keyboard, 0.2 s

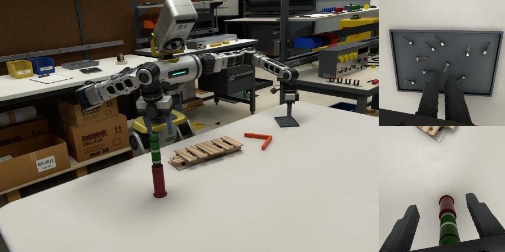R -129 417 1132, 7 98 18, 97 -3 -24, 64. L 479 601 1732, -3 100 -8, 23 9 97, 10. Base. Camera 1398, -2 34 94, 100 7 0

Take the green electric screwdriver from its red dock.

R> a11 r24 s33 i2 e8
